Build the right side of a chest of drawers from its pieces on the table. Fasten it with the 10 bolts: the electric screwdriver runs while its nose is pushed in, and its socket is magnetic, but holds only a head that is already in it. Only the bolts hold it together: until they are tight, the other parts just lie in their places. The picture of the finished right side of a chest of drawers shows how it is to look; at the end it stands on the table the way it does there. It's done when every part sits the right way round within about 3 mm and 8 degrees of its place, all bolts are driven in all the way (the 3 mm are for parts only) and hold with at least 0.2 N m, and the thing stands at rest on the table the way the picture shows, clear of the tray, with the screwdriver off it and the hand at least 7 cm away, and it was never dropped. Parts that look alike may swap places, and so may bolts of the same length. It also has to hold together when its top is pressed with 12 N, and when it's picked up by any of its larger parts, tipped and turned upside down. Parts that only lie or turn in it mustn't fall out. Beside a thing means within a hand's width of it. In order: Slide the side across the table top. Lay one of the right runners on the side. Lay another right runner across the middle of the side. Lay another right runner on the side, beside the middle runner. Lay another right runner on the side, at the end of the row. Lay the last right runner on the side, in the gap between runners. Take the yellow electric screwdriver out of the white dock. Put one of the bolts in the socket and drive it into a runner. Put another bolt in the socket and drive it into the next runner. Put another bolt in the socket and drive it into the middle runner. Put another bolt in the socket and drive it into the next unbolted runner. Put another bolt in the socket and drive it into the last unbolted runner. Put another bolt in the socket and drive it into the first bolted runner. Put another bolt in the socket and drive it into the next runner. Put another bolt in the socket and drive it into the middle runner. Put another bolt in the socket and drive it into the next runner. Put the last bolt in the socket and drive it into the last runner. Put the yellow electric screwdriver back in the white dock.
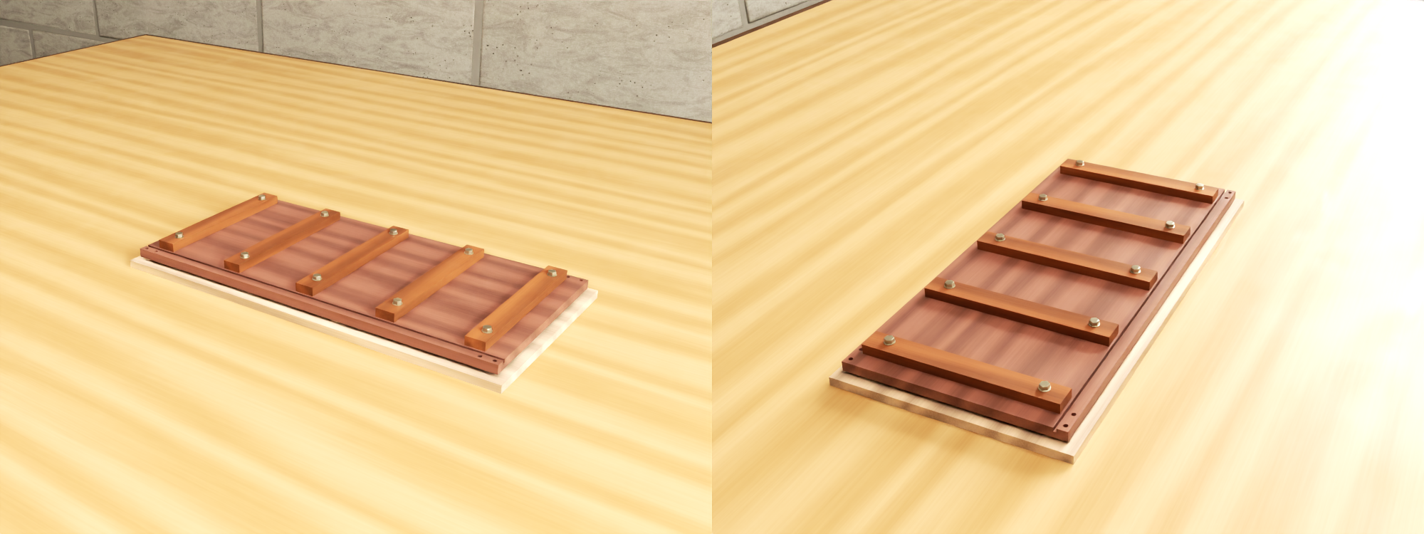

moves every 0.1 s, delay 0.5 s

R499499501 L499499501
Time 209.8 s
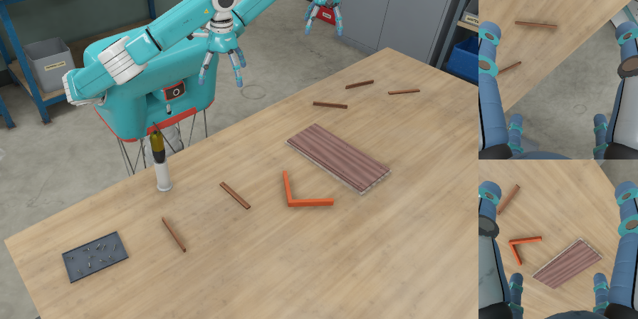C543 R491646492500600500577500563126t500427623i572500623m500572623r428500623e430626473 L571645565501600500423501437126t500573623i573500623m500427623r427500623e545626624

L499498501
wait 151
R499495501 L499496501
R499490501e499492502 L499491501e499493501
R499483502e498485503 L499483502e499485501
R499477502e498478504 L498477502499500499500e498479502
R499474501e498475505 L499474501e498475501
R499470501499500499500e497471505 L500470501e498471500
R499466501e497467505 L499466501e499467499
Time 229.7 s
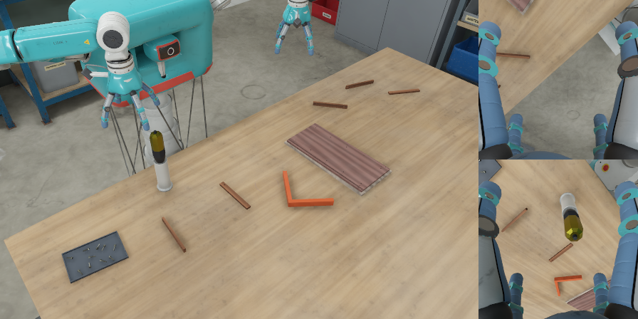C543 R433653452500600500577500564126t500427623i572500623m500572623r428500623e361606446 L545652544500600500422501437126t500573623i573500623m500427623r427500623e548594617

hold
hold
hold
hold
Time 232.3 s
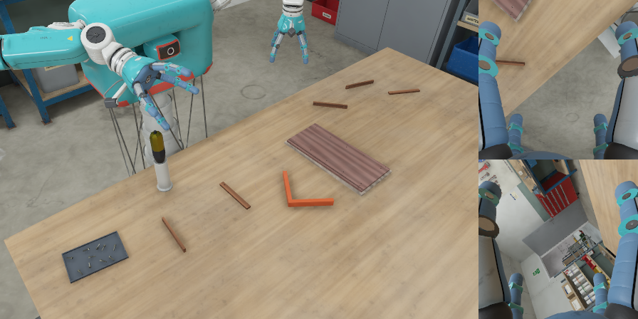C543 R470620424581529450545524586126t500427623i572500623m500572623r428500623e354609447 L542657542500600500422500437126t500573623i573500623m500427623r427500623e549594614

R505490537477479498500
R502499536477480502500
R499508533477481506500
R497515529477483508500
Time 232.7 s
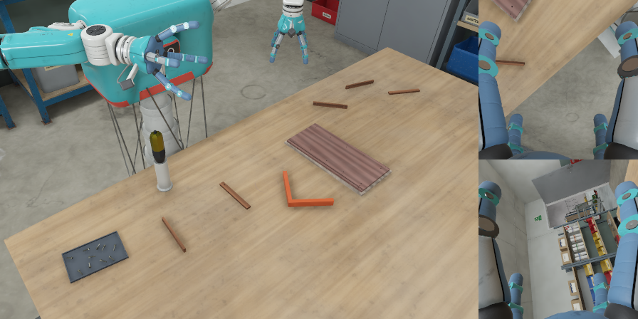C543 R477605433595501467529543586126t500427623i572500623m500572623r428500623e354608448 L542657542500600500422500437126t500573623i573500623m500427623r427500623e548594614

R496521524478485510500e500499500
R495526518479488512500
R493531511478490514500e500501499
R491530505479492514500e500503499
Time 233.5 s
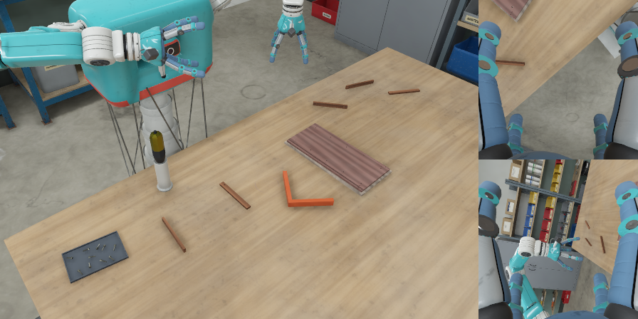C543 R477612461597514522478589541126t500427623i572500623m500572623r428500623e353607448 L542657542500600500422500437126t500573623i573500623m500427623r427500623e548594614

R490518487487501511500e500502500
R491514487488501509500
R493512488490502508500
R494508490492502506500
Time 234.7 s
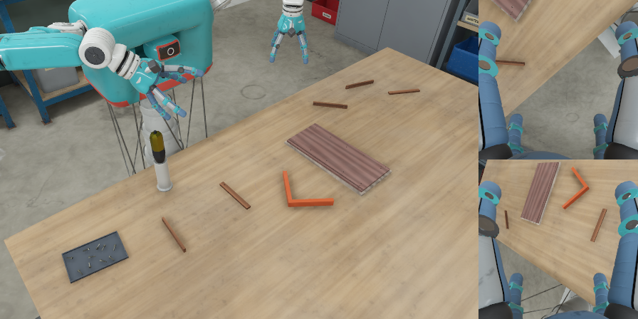C543 R467638450579561506439579493126t500427623i572500623m500572623r428500623e353608448 L542657542500600500422500437126t500573623i573500623m500427623r427500623e548594614

R499499501
R495500501500500502500
R490503500499500506500
R482507499499500512500
R473512499499500517500
R466514498499500521500
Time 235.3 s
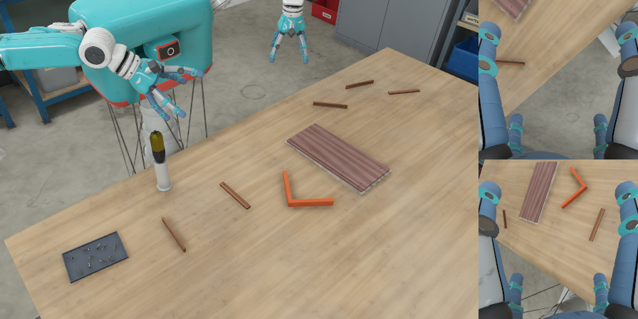C543 R467638450578562505439579492126t500427623i572500623m500572623r428500623e353608448 L542657542500600500422500437126t500573623i573500623m500427623r427500623e548594614

R462515498498500523500
R463516499498500524500
R464517499498500524500
R464518499498500525500
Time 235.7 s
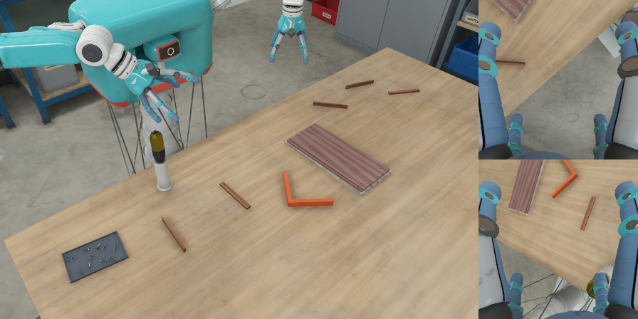C543 R462641449570571505429570492126t500427623i572500623m500572623r428500623e352607448 L542657542500600500422500437126t500573623i573500623m500427623r427500623e548594614

R465518499498500525500
R468516499499500522500
R473512499499500518500
R480508500499500513500e503496500
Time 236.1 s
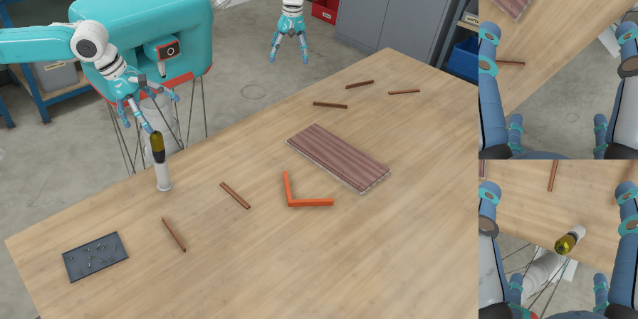C543 R445649448543590503410543490126t500427623i572500623m500572623r428500623e351606450 L542657542500600500422500437126t500573623i573500623m500427623r427500623e548594614

R488504501499500508500
R494500501
R498499500500500501500
hold
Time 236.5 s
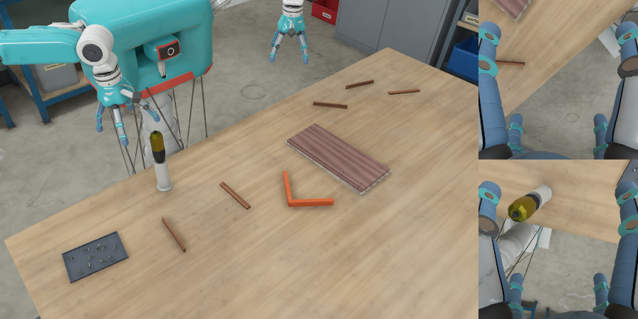C543 R430657448511599501401511490126t500427623i572500623m500572623r428500623e352605449 L542657542500600500422500437126t500573623i573500623m500427623r427500623e548594614

hold
hold
hold
hold
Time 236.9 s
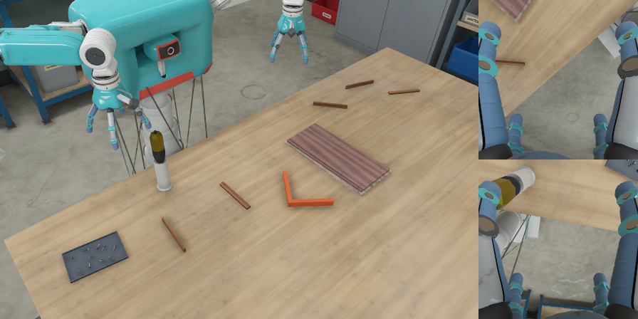C543 R425659447500600500401500490126t500427623i572500623m500572623r428500623e353604449 L542657542500600500422500437126t500573623i573500623m500427623r427500623e548594614

hold
hold
hold
hold
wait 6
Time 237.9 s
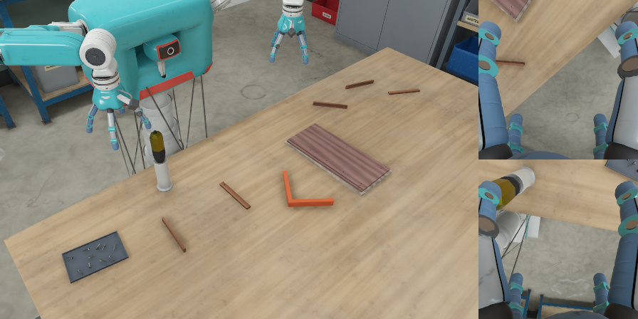C543 R425659447500600500401500490126t500427623i572500623m500572623r428500623e353604449 L542657542500600500422500437126t500573623i573500623m500427623r427500623e548594614

hold
hold
hold
hold
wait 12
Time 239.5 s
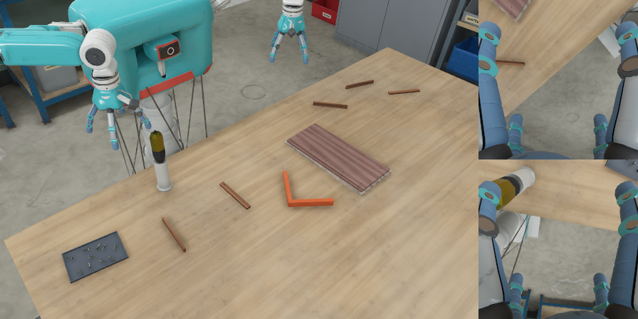C543 R425659447500600500401500490126t500427623i572500623m500572623r428500623e353604449 L542657542500600500422500437126t500573623i573500623m500427623r427500623e548594614

hold
R499497501 L499497501e499505501
Le499510502
Re501510501 Le499513502
Re501510501 L500498500e499512501
R500498501e501511501 Le499512501
R500499501
Re501507500 Le499507501
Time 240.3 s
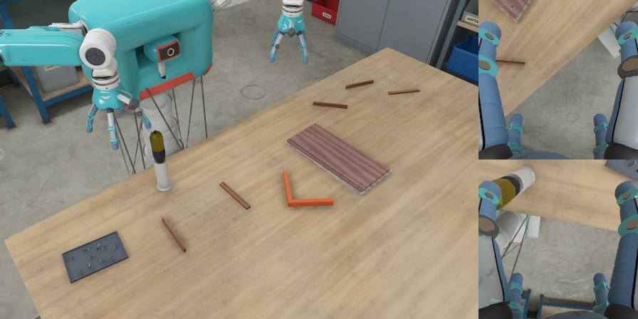C543 R425659447500600500401500490126t500427623i572500623m500572623r428500623e353605449 L542657542500600500422500437126t500573623i573500623m500427623r427500623e548594614

hold
hold
L500498500
R499499500
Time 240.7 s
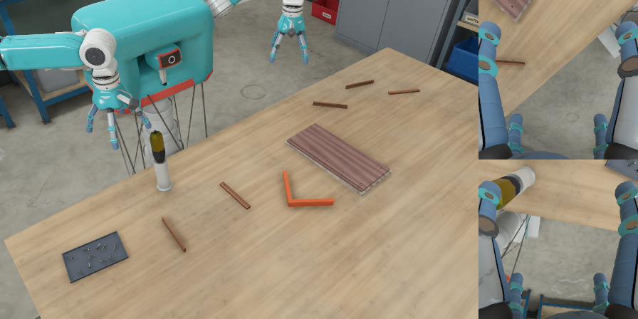C543 R425659447500600500401500490126t500427623i572500623m500572623r428500623e353609450 L542657542500600500422500437126t500573623i573500623m500427623r427500623e548600614

hold
hold
hold
hold
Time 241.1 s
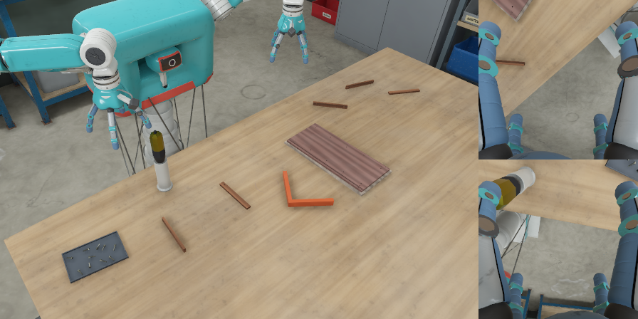C543 R426658447500600500401500490126t500427623i572500623m500572623r428500623e354611450 L542657542500600500422500437126t500573623i573500623m500427623r427500623e547601614

hold
hold
hold
hold
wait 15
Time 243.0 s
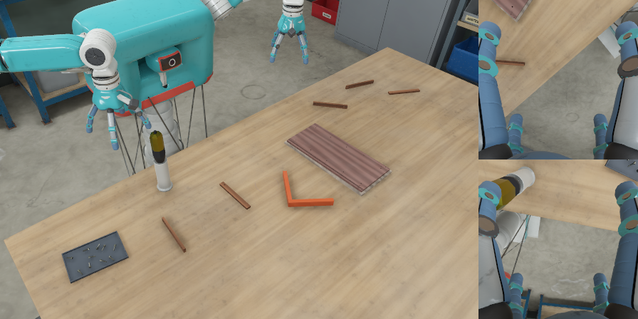C543 R425659447500600500401500490126t500427623i572500623m500572623r428500623e354611450 L542657542500600500422500437126t500573623i573500623m500427623r427500623e548601614

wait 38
B500500499
R498498501 L499498499 B499500494
R493498501500501500500 L498498495500501499500 B497500485
R486498501500503500500 L495498489500503499500 B494500475
R481498501500504500500 L493498485499504500500 B492499466
R480499501500504500500 L493499484500504500500 B491498457
R481499501500504500500 L493500483500504500500 B489497448
R481499501500504500500 L491499482500504500500 B487496440
R480498503500504500500 L489498484500504500500 B486495430
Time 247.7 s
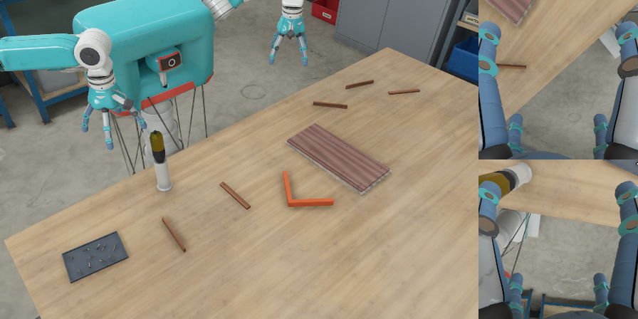C543 R420659448500600500400500493126t500427623i572500623m500572623r428500623e350611452 L541657538501600500420501440126t500573623i573500623m500427623r427500623e548601612

R479498503500504500500 L488498484500504500500 B485494421
R478499503500505500500 L486498482500505500500 B484492412
R479499505500504500500 L485498485499505500500 B483491405
R481498507500504500500 L486498488499504500500 B482489399
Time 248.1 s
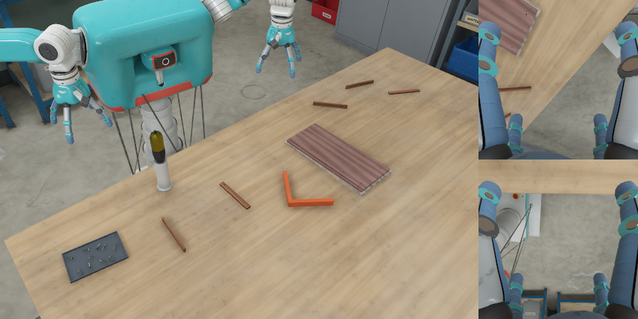C543 R397659454500600500401500511126t500427623i572500623m500572623r428500623e330613467 L531657522501600500411501455126t500573623i573500623m500427623r427500623e549600595

R483499506500504501500 L487499489500503500500 B483488393
R485499506500503501500 L487499491500502500500 B484486389
R489499505500502500500 L489499494500502500500 B484484388
R493498504 L492498498 B485483390
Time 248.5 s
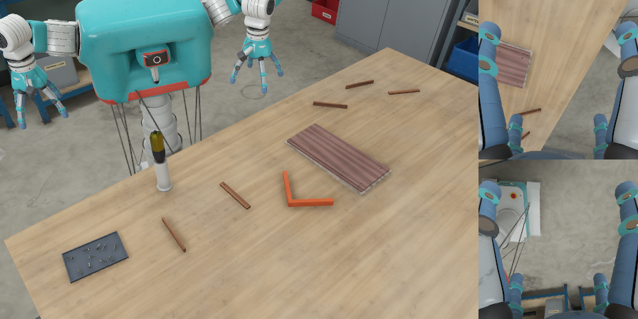C543 R366659469500600500406501535126t500427623i572500623m500572623r428500623e305615496 L512657503501600500402501478126t500573623i573500623m500427623r427500623e546599571

R496498501 B486480393
R498499498 L499499501 B487479396
R500498497500499500500 L501499503500499500500 B488477399
R501498495500498500500 L503498504500498500500 B489475407
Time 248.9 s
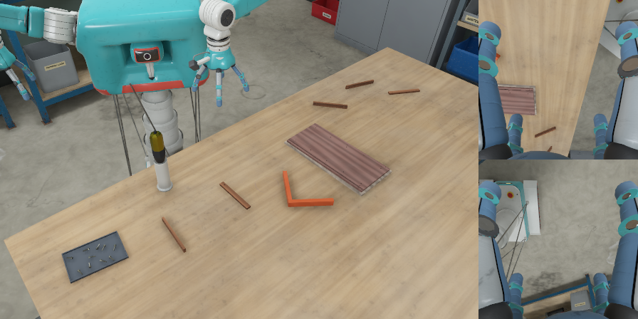C543 R335659496500600500419500559126t500427623i572500623m500572623r428500623e285617538 L485657488501600500400501505126t500573623i573500623m500427623r427500623e535598545

R503499492500497500500 L506498504500497500500e505496506 B489473416
R504499489500497500500 L509499505500497500500 B490471423
R505498489500497500500 L511499506500497500500 B492470430
R505498487500496500500 L512499505500496500500 B493468442
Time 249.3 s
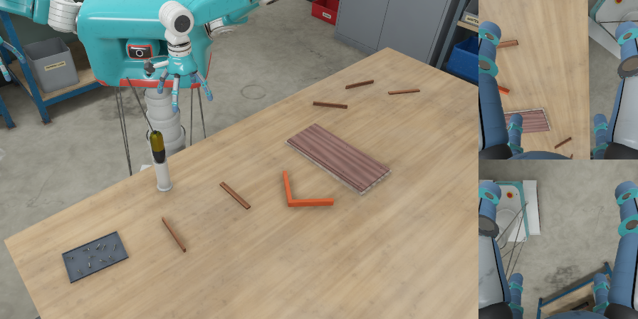C543 R317659523500600500435500576126t500427623i572500623m500572623r428500623e278618578 L461657483500600500404501528126t500573623i573500623m500427623r427500623e523598525

R507499482500495500500 L516499504500495500500 B495467460
R511498478500494501500 L524498506500494500500 B496466471
R510498477500494500500 L524498507500494500500 B497464487
R511499477500494500500e504492475 L523499506500494500500 B490464495
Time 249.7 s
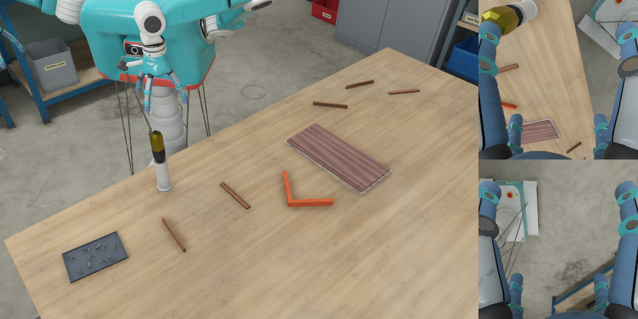C543 R309658542500600499445501584126t500427623i572500623m500572623r428500623e280617604 L447657482500600499408501540126t500573623i573500623m500427623r427500623e513597514

R510498483500495500500 L519498506500495500500 B477463498
B463466483
R498497509499501500500 L497496504499501500500 B452468476
R495499511499502500500 L491498499500502500500 B443469476
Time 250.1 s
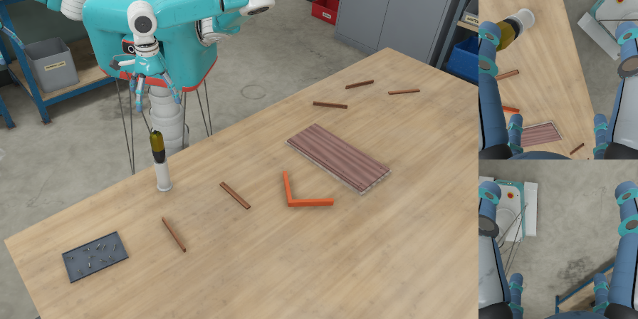C543 R308659544500600500446500584126t500427623i572500623m500572623r428500623e283616612 L445657483500600499409501541126t500573623i573500623m500427623r427500623e511598507

R498499507499502500500 L495499498500502500500 B438470476
R502498504 B437471476
L501499500 B439472476
R501499500 L501499499 B445473476
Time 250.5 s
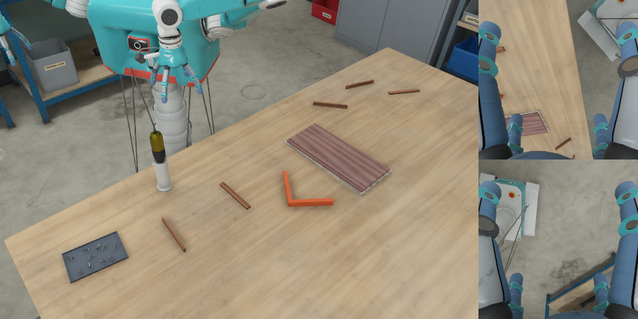C543 R316658546500600500439500579126t500427623i572500623m500572623r428500623e286613608 L457657496500600499406500533126t500573623i573500623m500427623r427500623e524599522

R502499499 L502499498 B454474475
R503499499 L502499498 B466474475
R502499498 L501499498 B480474475
R501499497 L502500498 B494474479
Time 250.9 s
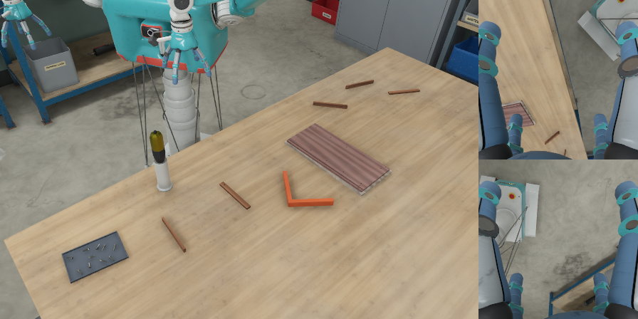C543 R323658572500600499441501581126t500427623i572500623m500572623r428500623e293614634 L463657519500600499406500535126t500573623i573500623m500427623r427500623e529599544

R503500493501499500500 L505500499500499500500e505498504 B506474493
R509500482501496500500 L518499504500496500500 B517474526
R522499462500491500500 L540499508500491500500 B527476559
R530498453500488500500 L550500512501488500500 B535478578
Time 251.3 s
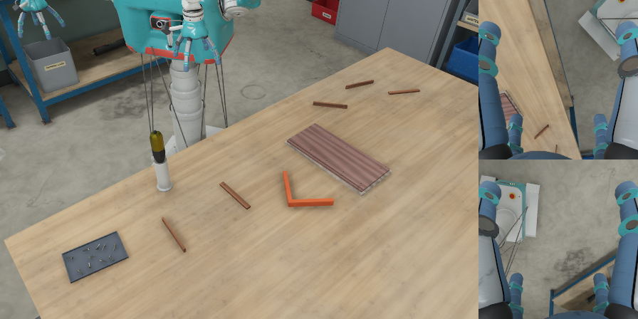C543 R329658587500600499441501581126t500427623i572500623m500572623r428500623e299614651 L469657534500600499406500535126t500573623i573500623m500427623r427500623e535599561

R529498459500488500500 L543499515501488500500 B542481592
R525499471500491500500 L532499515500491500500 B548484599
R520499482500495500500 L524499512500494500500 B551488603
R517499489500497500500 L518498507 B553491605
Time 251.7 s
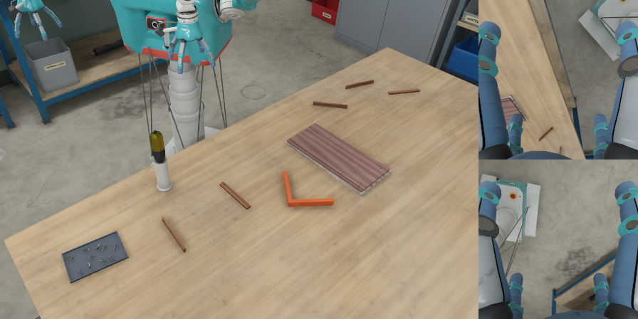C543 R327659581500600500441500581126t500427623i572500623m500572623r428500623e299613651 L468657529500600499406501535126t500573623i573500623m500427623r427500623e533599555

R513498495499498500500 L513498505500498499500 B553495604
R509498499 L509498502500499499500 B551498599
R505498504500501500500 L506499499500501500500 B547501589
R498498509500503500500 L501498493500503500500 B540504573
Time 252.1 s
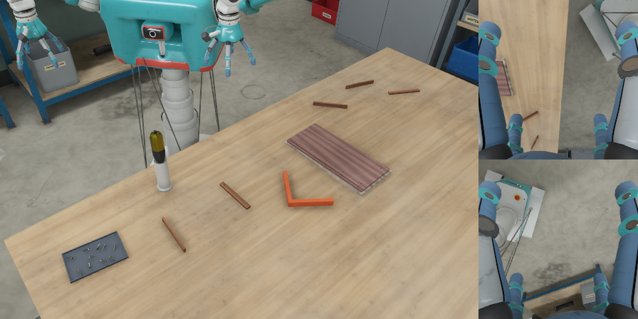C543 R348659531500600500418500557126t500427623i572500623m500572623r428500623e302611593 L498657527500600499400500502126t500573623i573500623m500427623r427500623e556606567

R489498512500505500500 L495498486500505500500 B532506555
R479498516499507500500 L489498479500507500500 B524508531
R471498517500509500500 L485499471500509500500 B513509508
R468498518500510500500e472500524 L482498470500510500500e484484468
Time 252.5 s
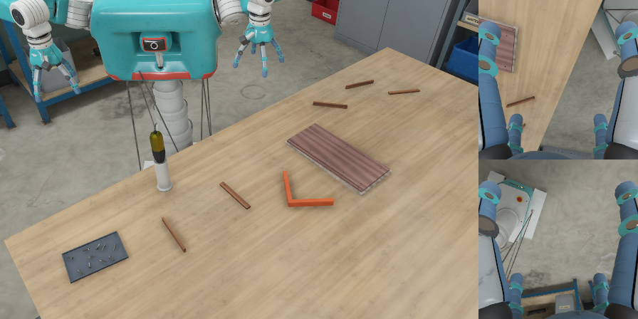C543 R373659492500600500406500534126t500427623i572500623m500572623r428500623e313611540 L519657526501600499403500477126t500573623i573500623m500427623r427500623e565609581

R473497518500508500500 L482496480499508500500
R486498511500504500500 L491497490499504500500
L499500495
hold
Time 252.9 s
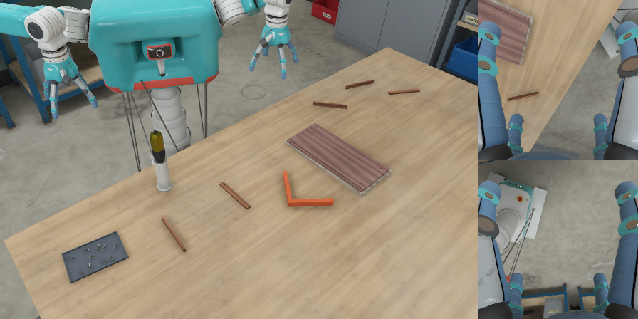C543 R385659478500600499404500528126t500427623i572500623m500572623r428500623e321610510 L529657521500600500404500470126t500573623i573500623m500427623r427500623e565607587

hold
hold
R501498501
hold
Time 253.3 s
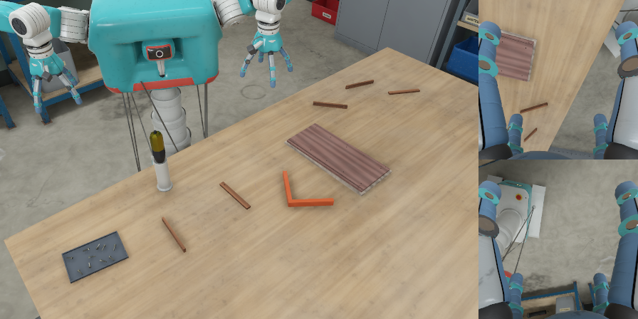C543 R375659483500600500407500537126t500427623i572500623m500572623r428500623e312611517 L522657511500600500402500481126t500573623i573500623m500427623r427500623e560602574

hold
B500500500
hold
hold
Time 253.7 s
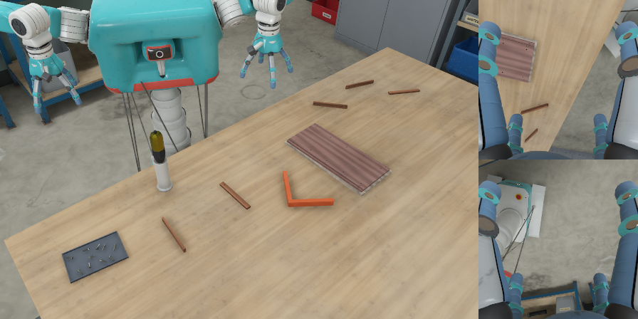C543 R375659483500600500407500538126t500427623i572500623m500572623r428500623e312611517 L522657511500600500402500481126t500573623i573500623m500427623r427500623e560602573

hold
hold
L500499501
hold
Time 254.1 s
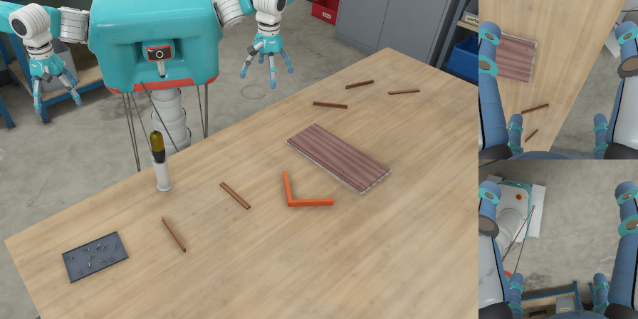C543 R375659482500600500407500538126t500427623i572500623m500572623r428500623e312611516 L522657511500600500402500481126t500573623i573500623m500427623r427500623e560602573

hold
hold
hold
hold
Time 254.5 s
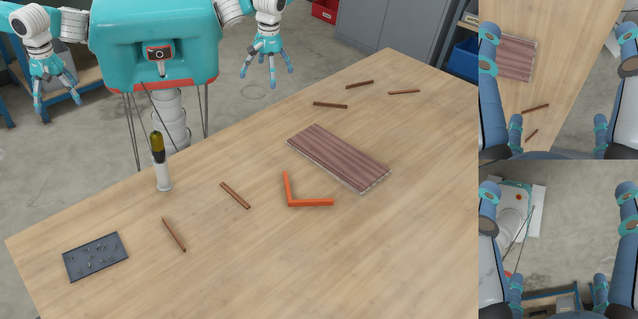C543 R375659483500600500407500538126t500427623i572500623m500572623r428500623e312611516 L522657511500600500402500481126t500573623i573500623m500427623r427500623e560602573

B503500501
B512500501
B522500500
R500500498 L500500496 B523500496
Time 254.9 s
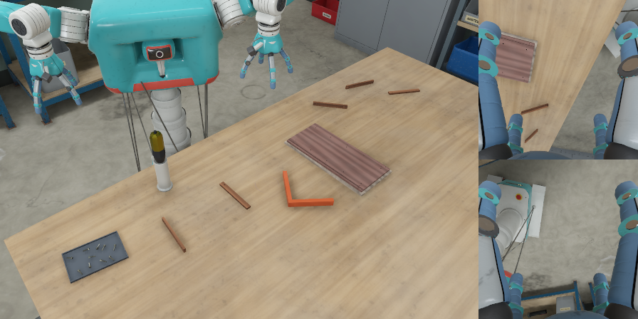C543 R375659483500600500407500538126t500427623i572500623m500572623r428500623e312611517 L522657511500600500402500481126t500573623i573500623m500427623r427500623e560602573

R497500500 L498499496500501500500 B514500494
R495497506500501500500 L496496501
hold
R501498500 L501499502
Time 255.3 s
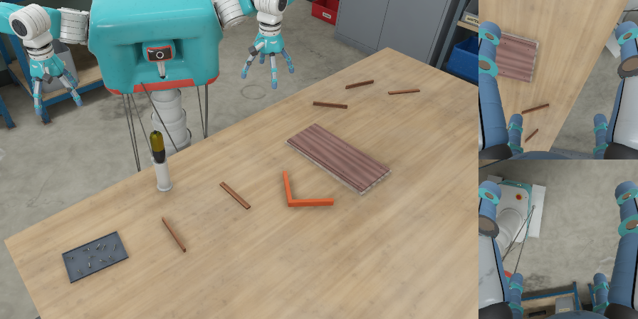C543 R377658479500600500407500537126t500427623i572500623m500572623r428500623e313611514 L524657509500600499402500480126t500573623i573500623m500427623r427500623e561602572

R503500496500499500500 L502501500
L501499502500499500500
hold
R500498501
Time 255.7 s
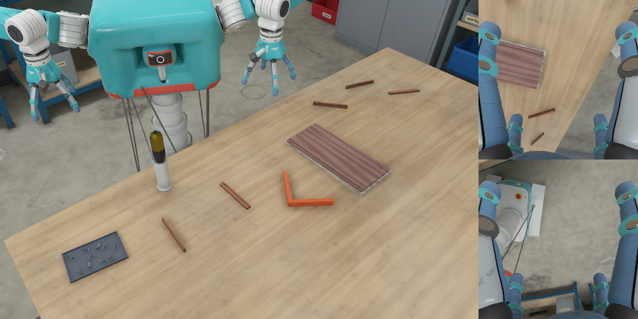C543 R376658475500600500408500538126t500427623i572500623m500572623r428500623e313611509 L523657502500600499402500482126t500573623i573500623m500427623r427500623e562602564

hold
hold
hold
hold
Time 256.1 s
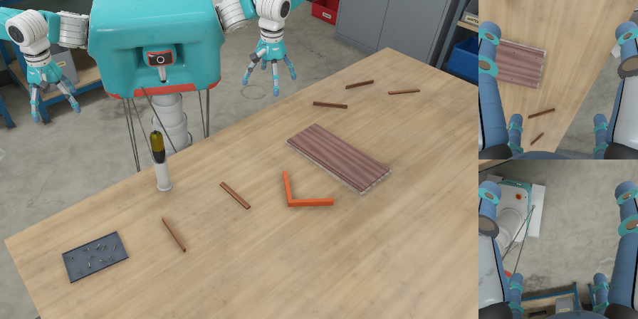C543 R377659474500600500407500538126t500427623i572500623m500572623r428500623e314611508 L524657502500600499402500481126t500573623i573500623m500427623r427500623e562602564

hold
Le504507498
Le507514495
Le508516494
